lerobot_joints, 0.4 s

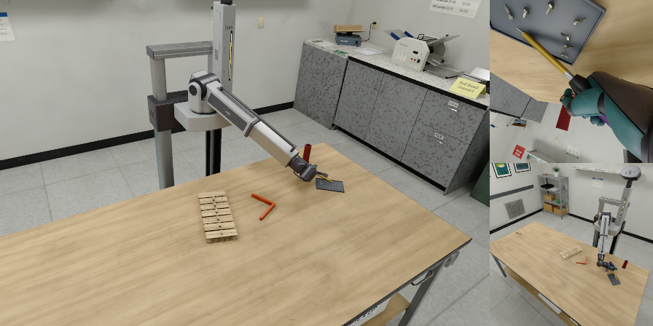R joints -23 68 234 58 -99 74, 516 430 833, -59 78 19, -29 1 -96, 0, tips 36 64 102, 19 32 73, 5 29 74, -8 26 68, -20 27 68. Torso joints 675. Base. Camera 1591 -749 1815, -69 47 -55, 53 85 6
{"j1.pos": -23.5, "j2.pos": 67.8, "j3.pos": 233.6, "j4.pos": 57.8, "j5.pos": -98.9, "j6.pos": 74.1, "grip.pos": 0, "thumb_x.pos": 35.9, "thumb_y.pos": 64.4, "thumb_z.pos": 102.1, "index_x.pos": 19.2, "index_y.pos": 31.5, "index_z.pos": 73.4, "middle_x.pos": 5.4, "middle_y.pos": 28.9, "middle_z.pos": 73.9, "ring_x.pos": -8.5, "ring_y.pos": 26.0, "ring_z.pos": 68.3, "little_x.pos": -19.9, "little_y.pos": 27.5, "little_z.pos": 67.5, "t1.pos": 675.0, "forward.pos": 0.0, "left.pos": 0.0, "turn_left.pos": 0.0}

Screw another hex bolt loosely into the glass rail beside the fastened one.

{"j1.pos": -24.3, "j2.pos": 68.5, "j3.pos": 252.4, "j4.pos": 58.1, "j5.pos": -98.4, "j6.pos": 75.2, "grip.pos": 0, "thumb_x.pos": 33.4, "thumb_y.pos": 66.2, "thumb_z.pos": 100.8, "index_x.pos": 19.4, "index_y.pos": 30.5, "index_z.pos": 68.5, "middle_x.pos": 5.4, "middle_y.pos": 28.7, "middle_z.pos": 73.7, "ring_x.pos": -8.7, "ring_y.pos": 26.1, "ring_z.pos": 62.4, "little_x.pos": -17.0, "little_y.pos": 28.5, "little_z.pos": 53.5, "t1.pos": 675.1, "forward.pos": 0.0, "left.pos": 0.0, "turn_left.pos": 0.0}
